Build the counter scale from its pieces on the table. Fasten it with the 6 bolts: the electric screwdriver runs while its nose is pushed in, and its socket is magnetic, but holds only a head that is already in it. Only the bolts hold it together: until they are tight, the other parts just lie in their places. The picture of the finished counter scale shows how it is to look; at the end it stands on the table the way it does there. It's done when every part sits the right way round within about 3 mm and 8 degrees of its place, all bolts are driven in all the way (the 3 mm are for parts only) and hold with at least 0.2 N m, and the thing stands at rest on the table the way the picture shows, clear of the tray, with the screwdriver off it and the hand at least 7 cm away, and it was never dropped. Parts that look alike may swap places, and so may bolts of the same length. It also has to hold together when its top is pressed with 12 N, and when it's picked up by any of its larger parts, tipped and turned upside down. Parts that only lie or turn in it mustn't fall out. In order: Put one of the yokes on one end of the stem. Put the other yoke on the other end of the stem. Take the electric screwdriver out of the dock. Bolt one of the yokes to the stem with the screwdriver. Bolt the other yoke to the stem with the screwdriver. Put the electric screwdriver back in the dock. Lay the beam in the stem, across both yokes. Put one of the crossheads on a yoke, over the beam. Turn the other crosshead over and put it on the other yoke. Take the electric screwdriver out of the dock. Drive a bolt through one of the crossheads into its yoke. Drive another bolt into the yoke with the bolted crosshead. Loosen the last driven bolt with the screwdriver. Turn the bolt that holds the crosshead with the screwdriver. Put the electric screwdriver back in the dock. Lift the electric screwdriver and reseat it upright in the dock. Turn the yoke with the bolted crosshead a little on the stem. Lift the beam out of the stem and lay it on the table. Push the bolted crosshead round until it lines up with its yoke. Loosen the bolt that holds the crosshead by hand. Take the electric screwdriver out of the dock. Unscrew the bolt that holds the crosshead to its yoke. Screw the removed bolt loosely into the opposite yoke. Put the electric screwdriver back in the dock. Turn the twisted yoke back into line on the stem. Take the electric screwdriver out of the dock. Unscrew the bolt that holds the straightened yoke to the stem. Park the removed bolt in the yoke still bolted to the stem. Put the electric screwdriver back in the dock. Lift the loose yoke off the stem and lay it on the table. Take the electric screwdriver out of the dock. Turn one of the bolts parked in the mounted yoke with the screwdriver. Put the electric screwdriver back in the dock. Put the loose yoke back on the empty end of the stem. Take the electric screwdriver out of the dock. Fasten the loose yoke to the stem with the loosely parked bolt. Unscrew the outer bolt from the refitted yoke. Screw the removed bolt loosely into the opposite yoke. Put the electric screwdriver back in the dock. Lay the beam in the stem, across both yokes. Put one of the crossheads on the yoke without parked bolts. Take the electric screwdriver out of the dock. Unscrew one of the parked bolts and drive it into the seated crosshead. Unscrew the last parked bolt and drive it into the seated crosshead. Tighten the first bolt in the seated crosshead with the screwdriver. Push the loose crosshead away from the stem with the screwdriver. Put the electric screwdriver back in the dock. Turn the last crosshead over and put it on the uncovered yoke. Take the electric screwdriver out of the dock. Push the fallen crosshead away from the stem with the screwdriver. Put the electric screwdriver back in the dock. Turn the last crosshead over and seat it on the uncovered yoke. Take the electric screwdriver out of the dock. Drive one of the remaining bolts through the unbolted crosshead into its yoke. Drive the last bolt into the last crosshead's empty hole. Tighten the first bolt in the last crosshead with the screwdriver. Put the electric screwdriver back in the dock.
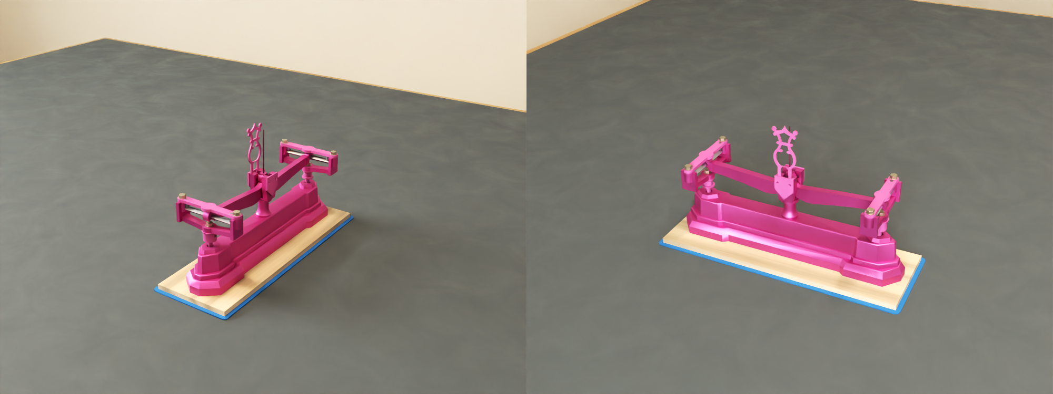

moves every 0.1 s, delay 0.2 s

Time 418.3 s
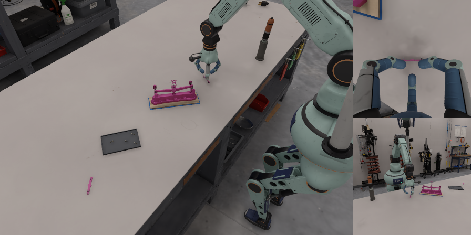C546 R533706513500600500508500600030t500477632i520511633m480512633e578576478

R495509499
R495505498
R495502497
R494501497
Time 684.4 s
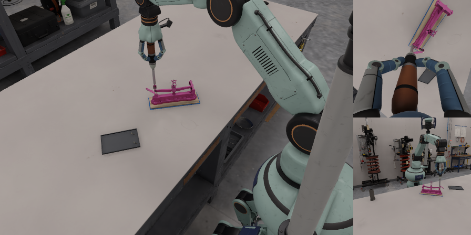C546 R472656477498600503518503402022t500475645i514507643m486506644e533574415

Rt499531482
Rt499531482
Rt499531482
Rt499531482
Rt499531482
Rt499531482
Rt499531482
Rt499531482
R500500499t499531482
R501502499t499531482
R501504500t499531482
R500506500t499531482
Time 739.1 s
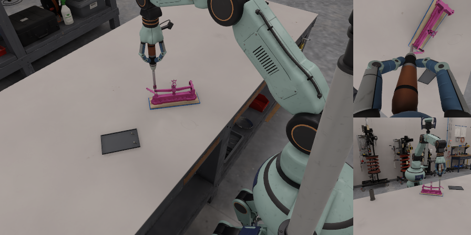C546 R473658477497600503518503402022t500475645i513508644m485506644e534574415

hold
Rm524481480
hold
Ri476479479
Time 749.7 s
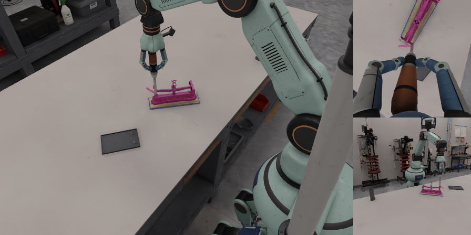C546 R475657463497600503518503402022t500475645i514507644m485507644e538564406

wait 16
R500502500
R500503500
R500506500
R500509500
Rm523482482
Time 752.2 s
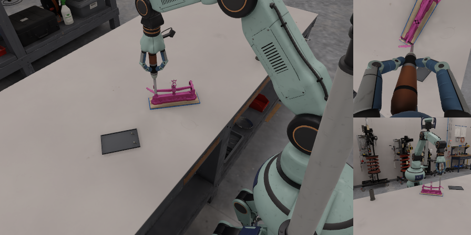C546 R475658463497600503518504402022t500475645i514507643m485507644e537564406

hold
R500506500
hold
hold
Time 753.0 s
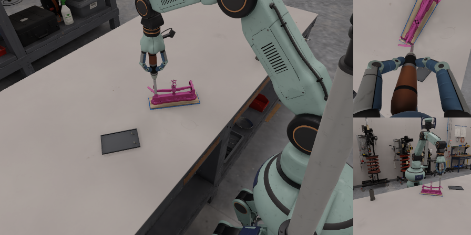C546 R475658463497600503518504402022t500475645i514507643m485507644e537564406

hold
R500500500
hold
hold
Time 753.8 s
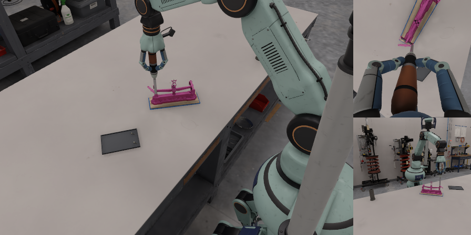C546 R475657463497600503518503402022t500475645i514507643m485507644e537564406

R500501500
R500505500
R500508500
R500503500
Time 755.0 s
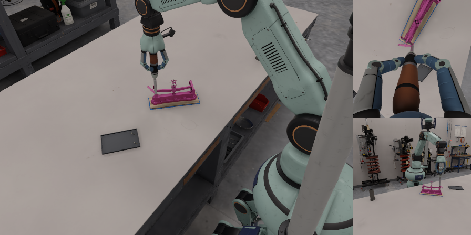C546 R475657463497600503518503402023t500475645i519504644m489509643e538564406

Ri473483478m522477481
Ri478481480m528480480
Ri480480480m530482479
Ri481479480
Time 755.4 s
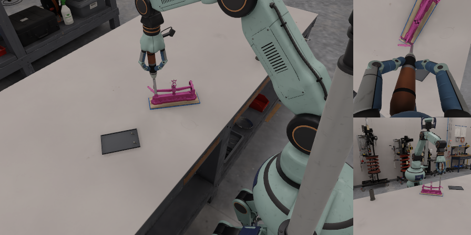C546 R475657463497600503518503402023t500475645i509509642m479504645e538564406

Rm530483479
R500500500
R500501500
R500504500i481479481m530483479
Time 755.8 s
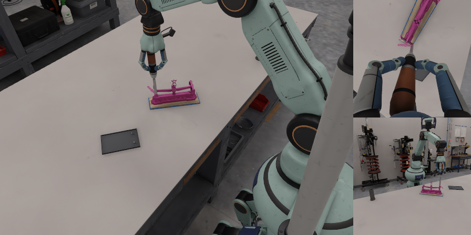C546 R475657463497600503518503402023t500475645i509509643m480504645e538564406

R500509500i481478481
R500505500t499531482m531483479
R501498500t499531482m530483479
R501497500t499532482i474483479m523479481
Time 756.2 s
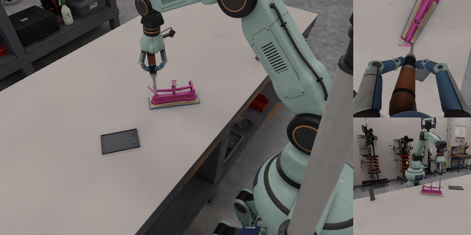C546 R475658463497600503518504402022t500475645i512507643m483506644e537564406

R500499500t500531482i468487478m516476483
Ri468487478
Ri468487478m517476482
Rm519476481
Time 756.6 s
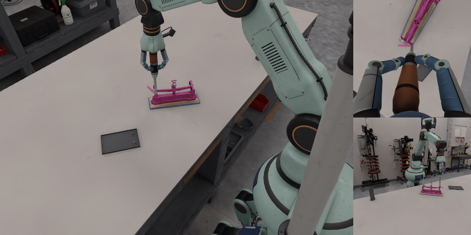C546 R475657463497600503518503402023t500475645i519503644m490509643e538564406

Rt500532482i470486478
hold
Rm522476480
Ri472485479
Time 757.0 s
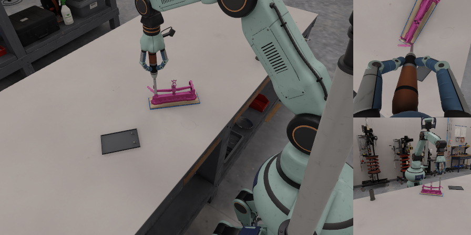C546 R475657463497600503518503402023t500475645i515506644m485508644e537564406

Rt500531482m524477480
hold
Rm525478479
hold
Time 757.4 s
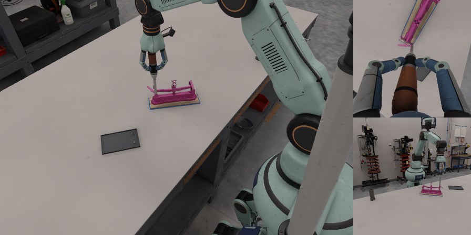C546 R475657463497600503518503402023t500475645i513507643m483506645e537564406

Ri478482480m529480478
hold
Ri479481481m530481478
Rm531482478
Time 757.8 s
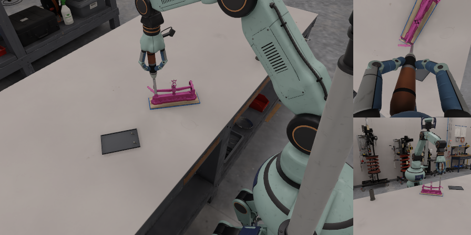C546 R475657463497600503518503402023t500475645i510509643m480505645e537564406

Rt499531482
Rt499531482i480480480m531482477
Rt499531482
Rt499531482m531482477
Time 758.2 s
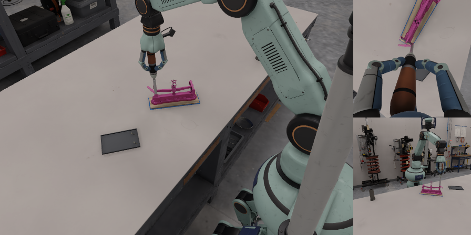C546 R475657463497600503518503402023t500475645i510509643m481505645e538564406

Rt499531482i480480481
Rt499531482
Rt499531482m531483477
Rt499531482
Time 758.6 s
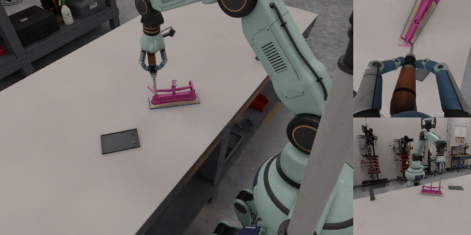C546 R475657463497600503518503402023t500475645i511508643m481505645e538564406

Rt499531482i480479481m531483477
Rt499531482
Rt499531482m531483477
Rt499531482
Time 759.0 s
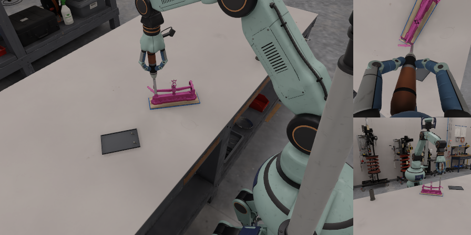C546 R475657463497600503518503402023t500475645i512508643m482506645e538564406

Rt499531482
Rt499531482
Rt499531482
Rt499531482m531482477
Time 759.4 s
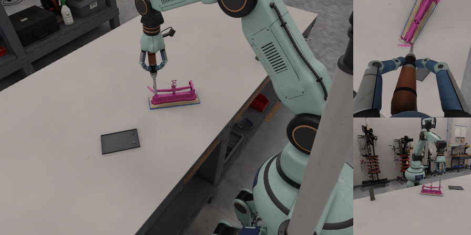C546 R475657463497600503518503402023t500475645i512507643m483506644e537564406

Rt499531482
Rt499531483m531483477
Rt499531483
Rt499531482
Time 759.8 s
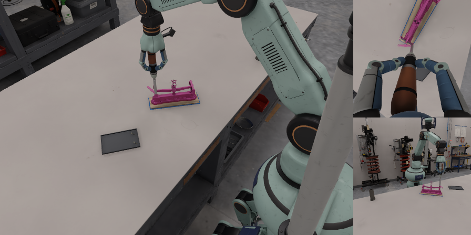C546 R475657463497600503518503402023t500475645i512507643m483507644e537564406

Rt499532482
Rt499532482
Rt499531482
Rt499531482
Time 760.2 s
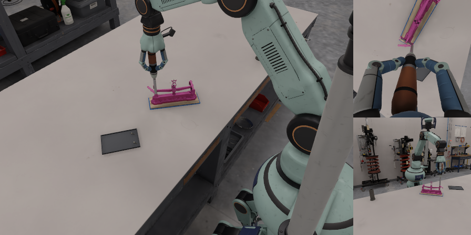C546 R475657463497600503518503402023t500475645i513507643m484507644e537564406

Rt499531482
Rt499531482
Rt498531482i478480481
Rt498531482
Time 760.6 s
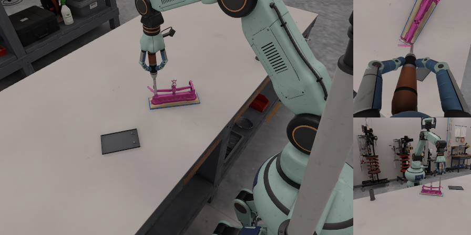C546 R475657463497600503518503402023t500475645i513507643m484507644e537564406

Rt498531482
Rt498531482
Rt498531482m531482476
Rt498531482
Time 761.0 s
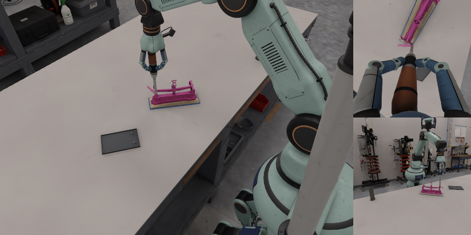C546 R475657463497600503518503402023t500475645i513507643m484507644e537564406

Rt498531482
Rt498531482
Rt498531482i477481481
Rt498531482
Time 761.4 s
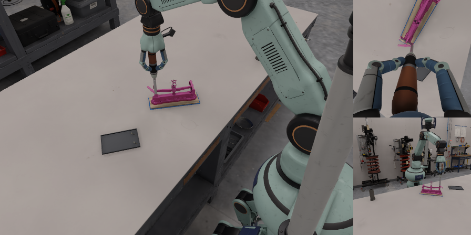C546 R475657463497600503518503402023t500475645i514507644m485508644e537564406

Rt498531482
Rt498532482m530481476
Rt498532482
Rt498531482
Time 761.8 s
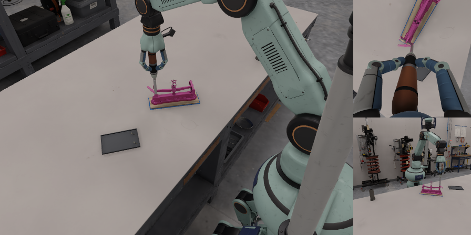C546 R475657463497600503518503402023t500475645i514507644m485508644e537564406

Rt498531482
Rt498531482i477482481
Rt498531482
Rt498532482m530480476
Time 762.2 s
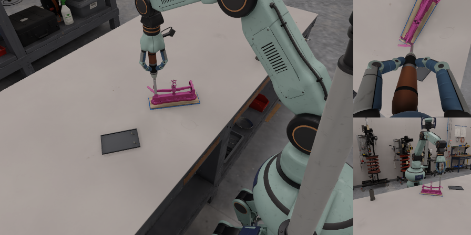C546 R475657463497600503518503402023t500475645i514507644m485508644e537564406

Rt498532482
Rt498531482
Rt498531482
Rt498531482
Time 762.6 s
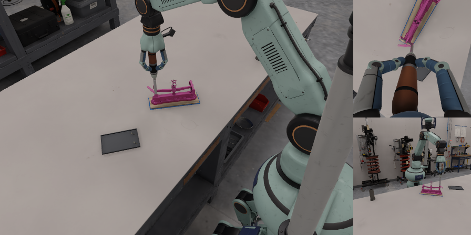C546 R475657463497600503518503402023t500475645i514507644m485508644e537564406

Rt498531482
Rt498531482
Rt498531482
Rt498531482i477483481
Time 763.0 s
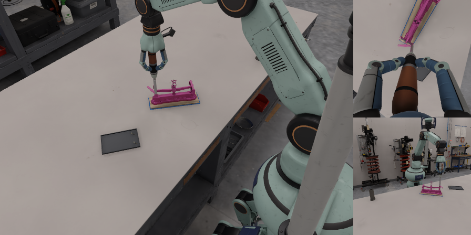C546 R475657463497600503518503402023t500475645i514507644m485508644e537564406

Rt498531482
Rt498531482
Rt498532482
Rt498532482
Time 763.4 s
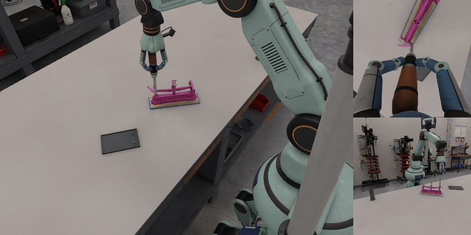C546 R475657463497600503518503402023t500475645i514507644m485508644e537564406

Rt498531482m530479475
Rt498531482
Rt498531482
Rt498531482
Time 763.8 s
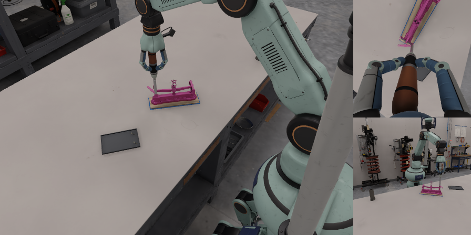C546 R475657463497600503518503402023t500475645i514507644m485508644e537564406

Rt498531482
Rt498531482
Rt498531482
Rt498531483i476484482
